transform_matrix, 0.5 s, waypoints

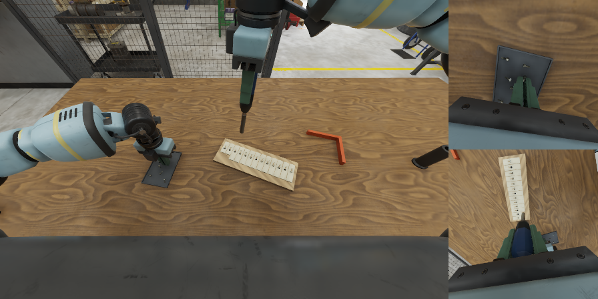R 488 -50 1064, 0 0 -100, -96 29 0, 28. L 484 219 776, 0 -1 -100, -18 -98 1, 4. Base. Head 0 55. Camera 200 0 1259, 57 0 -82, 0 -100 0
right matrix: -0.290 -0.957 0.000 0.488 -0.957 0.290 0.003 -0.050 -0.003 0.001 -1.000 1.064; gripper: 0.028
left matrix: 0.984 -0.179 -0.002 0.484 -0.179 -0.984 -0.010 0.219 0.000 0.010 -1.000 0.776; gripper: 0.004
base: 0.000 0.000 0.000
head: -0.001 0.959

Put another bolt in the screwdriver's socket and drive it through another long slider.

right matrix: -0.290 -0.957 0.000 0.488 -0.957 0.290 0.003 -0.050 -0.003 0.001 -1.000 1.065; gripper: 0.000
left matrix: 0.984 -0.179 -0.003 0.485 -0.179 -0.984 -0.009 0.219 -0.001 0.010 -1.000 0.775; gripper: 0.001
